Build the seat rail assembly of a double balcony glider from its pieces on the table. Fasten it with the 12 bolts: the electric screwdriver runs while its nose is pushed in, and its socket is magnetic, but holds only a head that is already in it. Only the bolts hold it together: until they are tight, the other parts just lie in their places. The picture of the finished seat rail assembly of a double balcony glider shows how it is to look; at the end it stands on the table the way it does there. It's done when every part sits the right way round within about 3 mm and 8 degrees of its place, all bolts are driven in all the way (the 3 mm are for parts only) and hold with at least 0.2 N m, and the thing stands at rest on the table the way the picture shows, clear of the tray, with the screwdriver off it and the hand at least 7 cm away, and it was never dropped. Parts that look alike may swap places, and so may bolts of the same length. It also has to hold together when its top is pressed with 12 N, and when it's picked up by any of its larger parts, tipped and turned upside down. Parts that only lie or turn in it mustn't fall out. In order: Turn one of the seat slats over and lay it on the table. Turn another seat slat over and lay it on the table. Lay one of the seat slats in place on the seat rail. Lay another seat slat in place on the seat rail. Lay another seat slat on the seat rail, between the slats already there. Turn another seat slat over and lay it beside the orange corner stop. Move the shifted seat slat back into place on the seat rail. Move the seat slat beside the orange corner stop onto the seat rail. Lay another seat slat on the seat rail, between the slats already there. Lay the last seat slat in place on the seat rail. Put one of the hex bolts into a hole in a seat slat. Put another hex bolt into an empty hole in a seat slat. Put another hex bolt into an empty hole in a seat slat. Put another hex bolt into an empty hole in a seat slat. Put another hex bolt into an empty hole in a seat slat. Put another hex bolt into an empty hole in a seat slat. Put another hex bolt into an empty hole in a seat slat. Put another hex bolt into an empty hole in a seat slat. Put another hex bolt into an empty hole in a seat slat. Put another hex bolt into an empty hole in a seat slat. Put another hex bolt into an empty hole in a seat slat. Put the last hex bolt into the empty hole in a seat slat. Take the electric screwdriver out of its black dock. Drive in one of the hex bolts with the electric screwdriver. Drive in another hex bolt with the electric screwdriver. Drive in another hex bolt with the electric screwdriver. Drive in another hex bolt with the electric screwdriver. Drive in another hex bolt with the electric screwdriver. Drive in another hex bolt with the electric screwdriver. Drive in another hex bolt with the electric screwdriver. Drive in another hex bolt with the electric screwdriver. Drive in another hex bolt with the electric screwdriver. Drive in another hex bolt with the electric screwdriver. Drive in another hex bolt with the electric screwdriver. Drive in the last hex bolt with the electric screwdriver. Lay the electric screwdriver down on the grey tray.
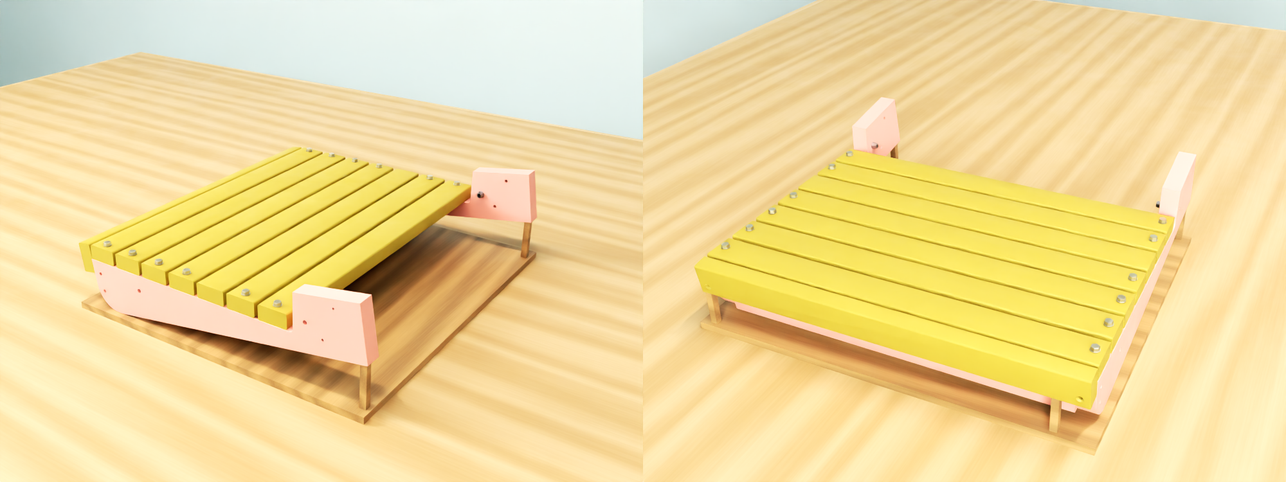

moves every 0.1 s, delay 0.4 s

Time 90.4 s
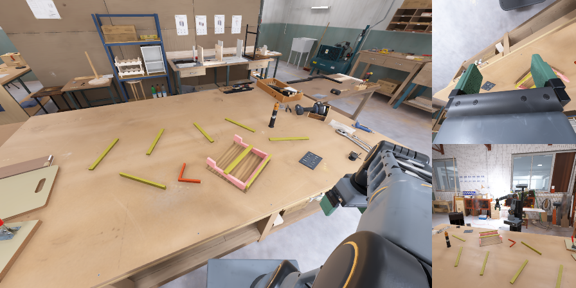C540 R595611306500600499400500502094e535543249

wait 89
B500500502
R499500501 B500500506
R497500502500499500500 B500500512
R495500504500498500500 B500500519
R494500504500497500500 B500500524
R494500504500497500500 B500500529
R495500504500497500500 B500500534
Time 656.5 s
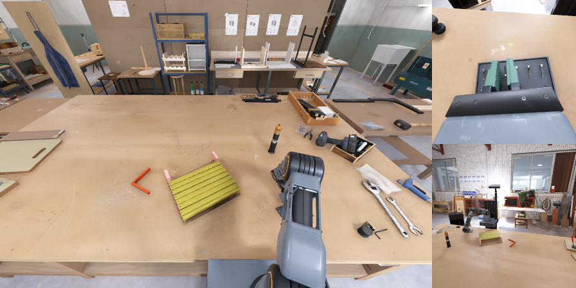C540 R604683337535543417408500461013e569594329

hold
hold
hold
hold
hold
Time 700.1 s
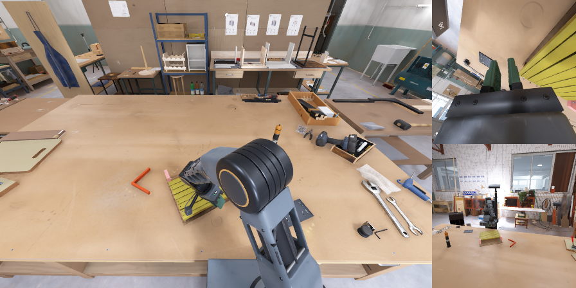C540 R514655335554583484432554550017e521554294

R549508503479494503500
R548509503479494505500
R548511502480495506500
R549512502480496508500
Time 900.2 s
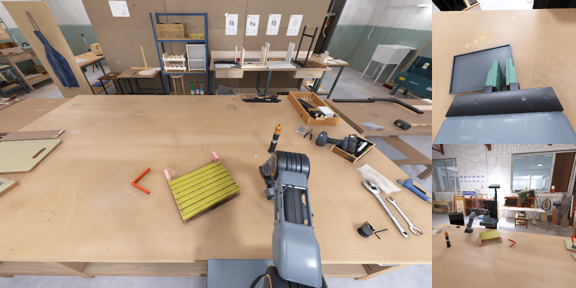C540 R585682341527544414405501470010e560594332

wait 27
R500501500500500501489
hold
R500500500500500500500
hold
hold
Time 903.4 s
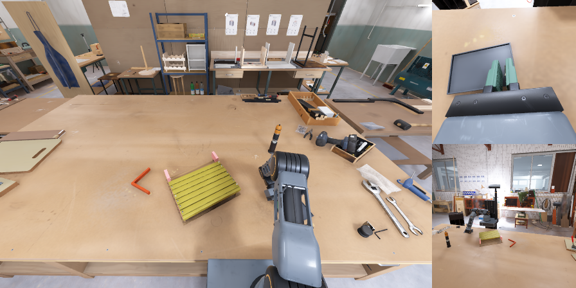C540 R585683341527544414405500470010e561595332

hold
R500499500
R500496500
R499491500
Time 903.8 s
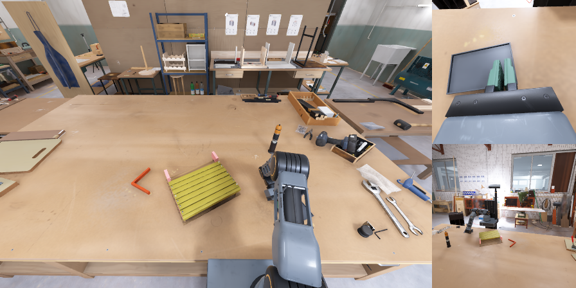C540 R585684341527544414405500470006e561595332

R497486501
R489484503503500497500
R478484505507499493500
R467485506511498490500
R460487508515498488500
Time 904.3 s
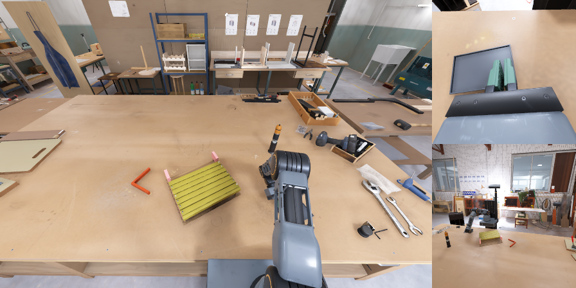C540 R585680341527544414405500470006e560592331

R456488509518499488500
R453487509519500488500
R453488509519500489500
R454490509519500491500
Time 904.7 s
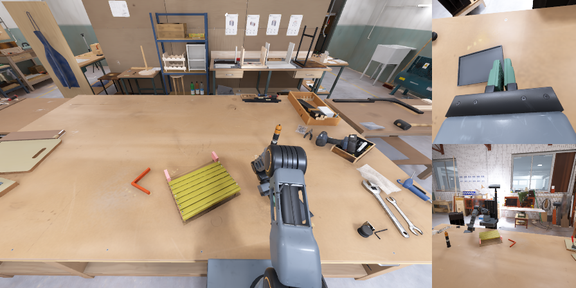C540 R572674344536553423407519469006e550582328

R455491510519501493500
R454491511520501494500
R452490511520502495500
R450489511520503496500
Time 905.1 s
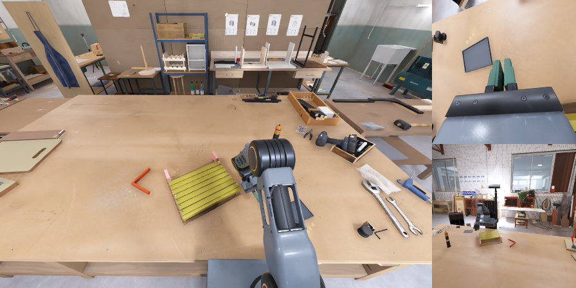C540 R554669348546564438412540476006e539575323

R449489511520503498500
R449490511520503499500
R450491512520503501500
R450492513519503502500
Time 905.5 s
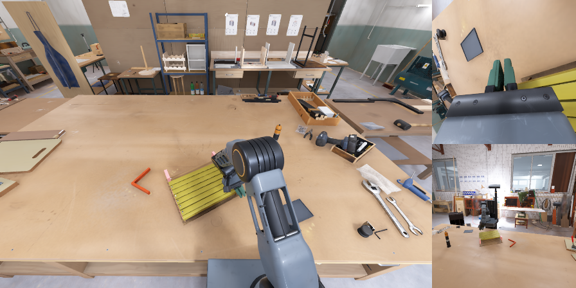C540 R531664353552576461416554494006e525568315

R450492513518504504500
R449492512518504505500
R450493512518505506500
R450495511517505507500
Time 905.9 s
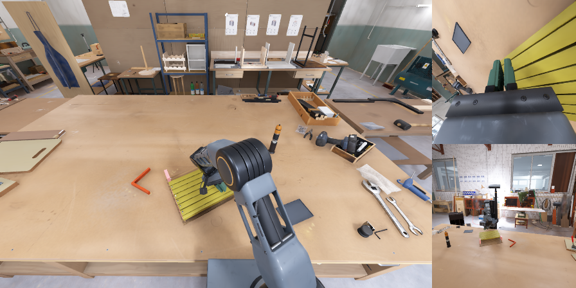C540 R508660358550585483416553514006e516566309

R450496511515505508500
R449497512515505510500
R449499512514505511500
R450501511513504511500
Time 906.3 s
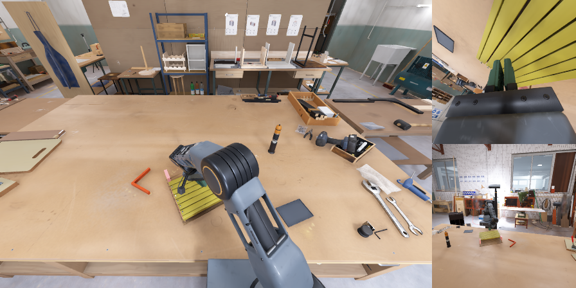C540 R486657364543590503414539533006e509568305

R451505511511504511500
R453510511509504511500
R460514509507503509500
R470517506504501505500
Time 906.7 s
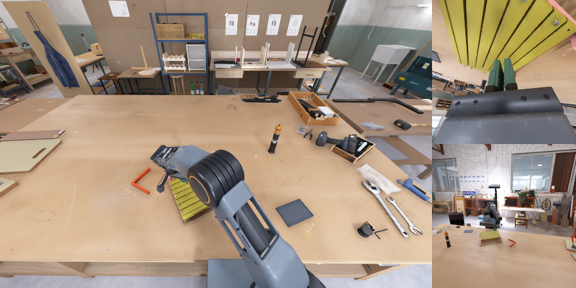C540 R466656368531593518413521545006e503571304

R482516504502500502500
R492513503
R499507501
hold
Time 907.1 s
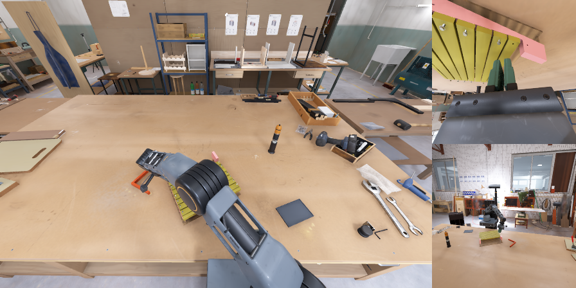C540 R446661372519594528414502551006e494582305

hold
hold
hold
hold
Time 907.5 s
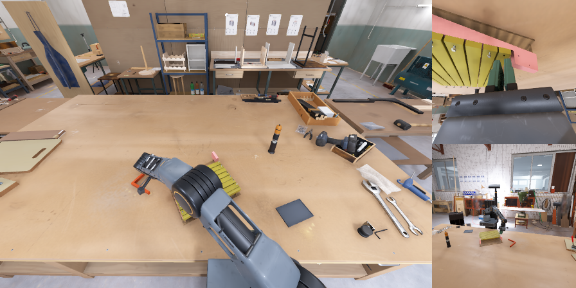C540 R444665372519594529414501551006e492585306

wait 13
R499501500
R499503499
R499505498
R498505498
R498506498500501501500
R499506497
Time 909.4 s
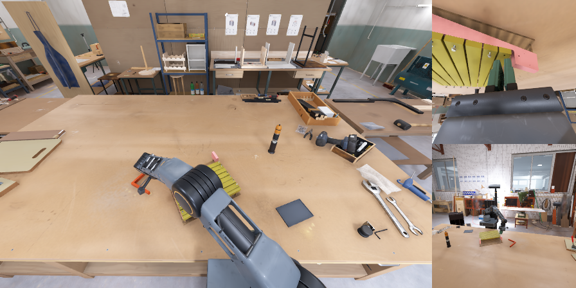C540 R444665372519594529414502551006e492585306

R499505497500500500500
R499504498
R499504499
hold
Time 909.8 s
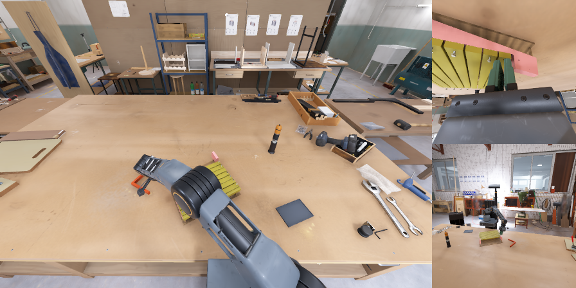C540 R443667372518594529414501551006e492586306

R500501500
R500501500
hold
R500501500
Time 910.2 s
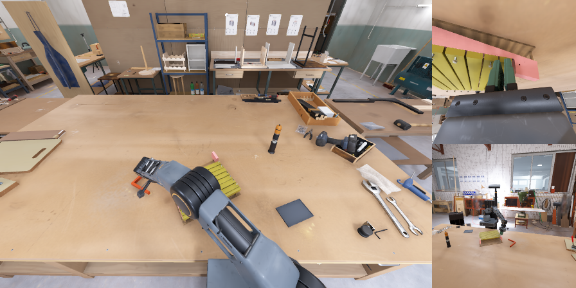C540 R443670371519594529414501551006e491587306

R500501500
R500501500
hold
hold
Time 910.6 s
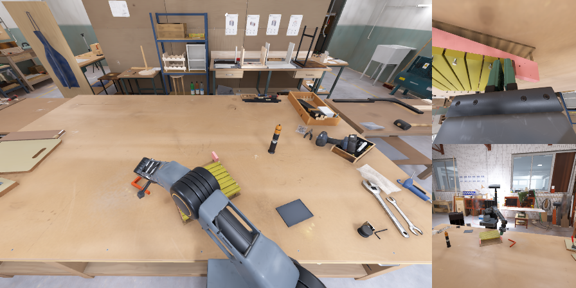C540 R443670371519594529414501551006e491587306

R500501500
hold
hold
R500500500
hold
